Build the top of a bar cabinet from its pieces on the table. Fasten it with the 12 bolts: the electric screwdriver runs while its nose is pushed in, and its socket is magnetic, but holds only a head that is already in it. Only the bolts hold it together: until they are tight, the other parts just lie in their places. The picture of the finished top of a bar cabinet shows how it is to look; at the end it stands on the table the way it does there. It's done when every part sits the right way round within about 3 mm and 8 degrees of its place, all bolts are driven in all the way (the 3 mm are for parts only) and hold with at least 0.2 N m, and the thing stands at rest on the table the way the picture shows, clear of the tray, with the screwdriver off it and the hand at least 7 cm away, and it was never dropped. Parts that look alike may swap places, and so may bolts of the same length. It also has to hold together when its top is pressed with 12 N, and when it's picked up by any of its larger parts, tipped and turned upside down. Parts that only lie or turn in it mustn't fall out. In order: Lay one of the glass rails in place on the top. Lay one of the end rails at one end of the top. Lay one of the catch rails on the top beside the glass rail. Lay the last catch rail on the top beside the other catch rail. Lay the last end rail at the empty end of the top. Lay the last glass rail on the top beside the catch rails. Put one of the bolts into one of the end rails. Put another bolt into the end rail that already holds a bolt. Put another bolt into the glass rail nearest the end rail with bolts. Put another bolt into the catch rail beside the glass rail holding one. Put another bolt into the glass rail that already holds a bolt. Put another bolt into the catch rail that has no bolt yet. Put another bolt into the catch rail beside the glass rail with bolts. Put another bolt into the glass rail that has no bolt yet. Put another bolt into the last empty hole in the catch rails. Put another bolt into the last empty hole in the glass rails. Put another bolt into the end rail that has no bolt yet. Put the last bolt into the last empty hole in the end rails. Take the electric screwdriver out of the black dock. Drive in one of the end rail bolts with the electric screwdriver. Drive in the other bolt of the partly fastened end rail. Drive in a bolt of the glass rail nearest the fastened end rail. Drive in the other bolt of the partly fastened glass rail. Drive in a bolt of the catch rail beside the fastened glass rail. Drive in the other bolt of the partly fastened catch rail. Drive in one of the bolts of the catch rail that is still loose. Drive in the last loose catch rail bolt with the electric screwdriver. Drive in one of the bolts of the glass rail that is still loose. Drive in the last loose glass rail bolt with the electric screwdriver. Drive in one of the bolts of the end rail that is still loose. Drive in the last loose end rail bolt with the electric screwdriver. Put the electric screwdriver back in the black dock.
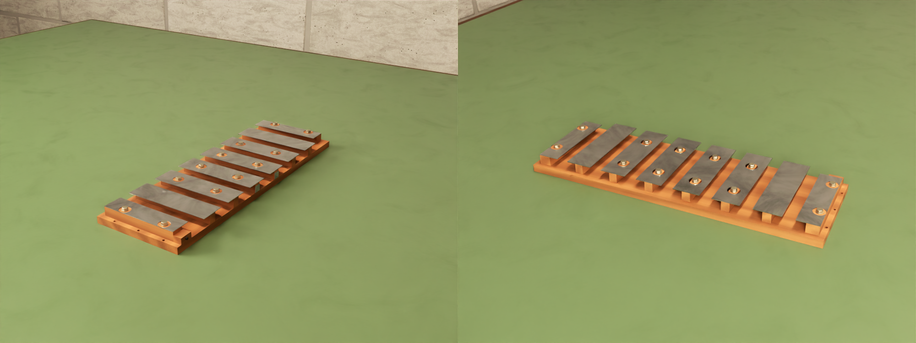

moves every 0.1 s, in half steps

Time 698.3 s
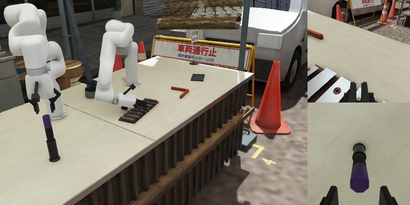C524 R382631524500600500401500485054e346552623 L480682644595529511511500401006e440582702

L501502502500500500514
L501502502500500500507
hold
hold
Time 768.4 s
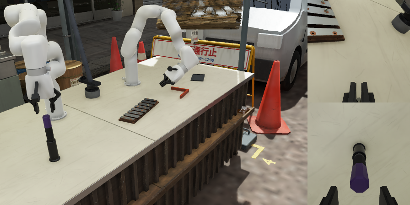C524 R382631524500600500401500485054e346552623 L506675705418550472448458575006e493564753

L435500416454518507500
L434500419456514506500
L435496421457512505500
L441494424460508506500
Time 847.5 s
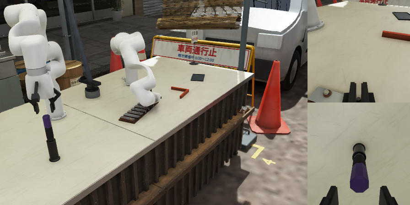C524 R382631524500600500401500485054e346552623 L494682671514534593599500485006e454601691

hold
hold
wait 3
R500504500 L500500500500500500514
R499514498498498501500 L500500500500500500507
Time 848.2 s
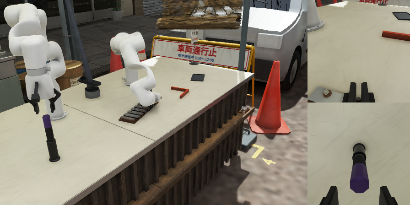C524 R382632524500600500401500485054e346552623 L494682671514534593599500485006e454601691

R501524497 L500490500500502500500
R501528497500498500500 L497472499500504500500
R499534498 L494464499500516500500
R499544498 L492472498500532500500
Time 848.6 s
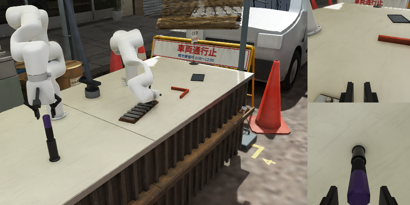C524 R382638523500600500401500484054e349552622 L494677671522534591597500477013e452597693

R501552502 L483486497499550503500
R499552503 L479492495499568503500
R497542502 L475496495498578501500
R499530503 L472498495498582501500
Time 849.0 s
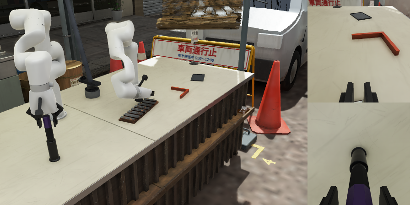C524 R382648524500600500401500484054e353552620 L489675670561535571575501434013e440583701

R500514500500500500460 L475498495498580501500
R502504499500500500460 L475498495499582503500
R500500500500500500460 L471498493498582504500
R500500500500500500460 L471496493498580504500
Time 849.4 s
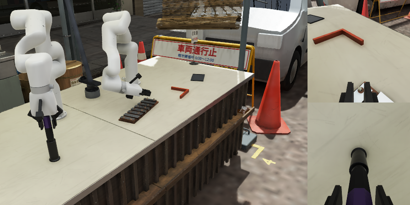C524 R382649524500600501401500484039e354552620 L484674669589537525527501404013e435569716

R500500500500500500460 L467498494499582503500
R500500500500500500465 L468498493498580501500
L473502497497572502500
L476510497498560504500
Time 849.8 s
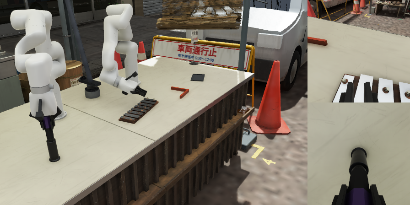C524 R382650523500600501401500484028e354552620 L478674668589539476474500403013e438559731

L483522500499540503500
L490532500500522500500
L497532499500510500500
L500524500
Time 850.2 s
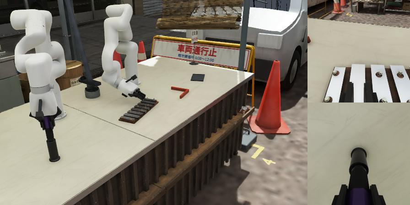C524 R382650524500600501401500484028e354552620 L476680667584539463460500408013e437559731

L500512500
hold
hold
hold
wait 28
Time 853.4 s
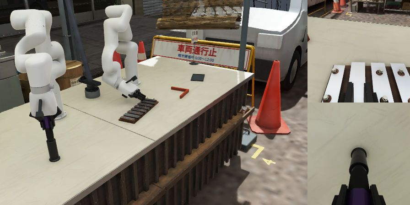C524 R382650524500600501401500484028e354552620 L476681667584539463460500409013e437560730

R500492500
R500480500
R502456499
R502428496
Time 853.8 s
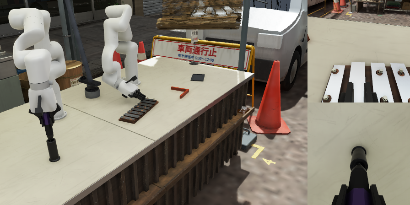C524 R382643524500600501401500484028e352552621 L476681667584539463460500409013e437560730

R501406497
R500398500
R503402501e471500508
R503416501500498500500
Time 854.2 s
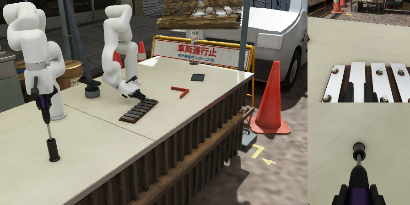C524 R383624524500600500401500484028e345552623 L476681667584539463460500409013e437560730

R506442505500494500500
R514470517500486500500
R524492532500478500500
R533500541500470500500
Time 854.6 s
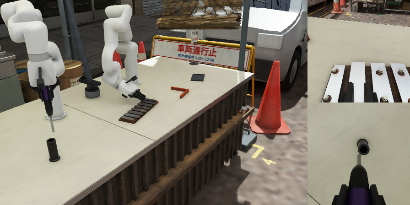C524 R386618528500600500404500472028e341552624 L476681667584539463460500409013e437560730

R539504546500464500500
R544506550500462500500
R543506548500462500500
R541506549500462500500
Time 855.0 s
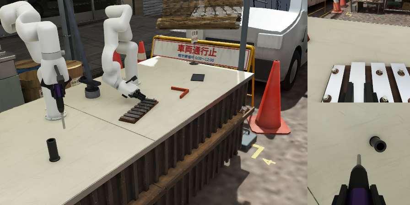C524 R395620539500600500416500446028e335553626 L476681667584539463460500409013e437560730

R542506551500462500500
R543508555502462499500
R542510554503462501500
R539510549500462500500
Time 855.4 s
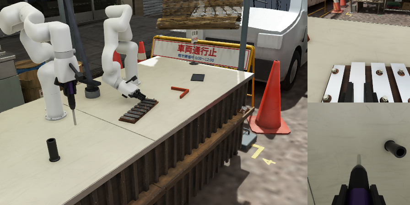C524 R405622550500600500435500424028e331553627 L476681667584539463460500409013e437560730

R539510549500462500500
R540506548500462500500
R542508551500462500500e492504488
R542508551500462500500
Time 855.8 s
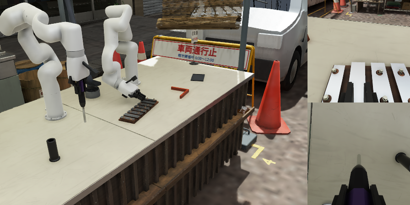C524 R413624561499600500460500409028e329554626 L476681667584539463460500409013e437560730

R543508548502462499500
R546506549502460499500
R542510551500460500500
R542508551499462498500
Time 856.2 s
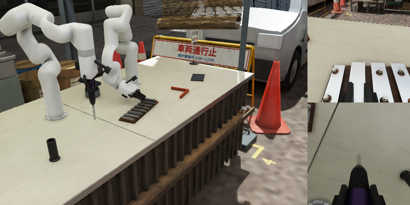C524 R423626572499600500488500401028e330554624 L476681667584539463460500409013e437560730

R542508551499462498500
R542508551500462500500
R542510551501462502500
R543508548500462500500
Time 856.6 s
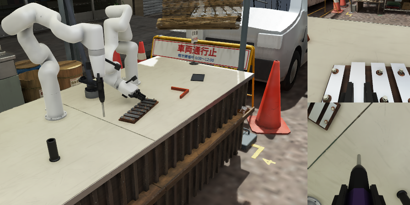C524 R432629583499600500517500401028e333553623 L476681667584539463460500409013e437560730

R541508549500462500500
R542508551502462499500
R540508550500462500500
R542506551499462498500
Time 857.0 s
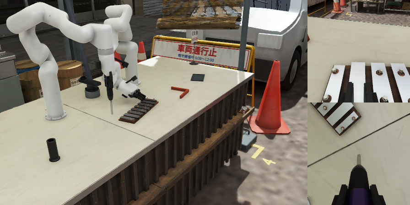C524 R441631593499600500544500410028e339552623 L476681667584539463460500409013e437560730

R545508554499460498500
R544508553500462500500
R541510552502462499500
R540508548502464499500
